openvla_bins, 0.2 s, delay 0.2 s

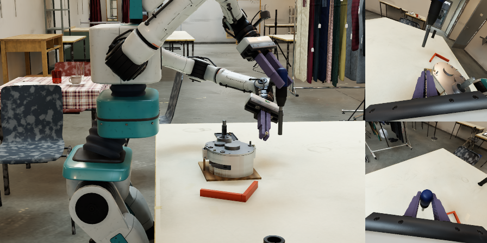R 299 -116 1573, 53 79 -32, -68 16 -72, 34. L 267 45 1740, -11 65 -75, -90 -38 -19, 4. Base. Camera 519, -1 -98 -21

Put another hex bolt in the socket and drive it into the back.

128 128 128 128 128 128 48 133 133 106 112 141 110 0 128 128 128
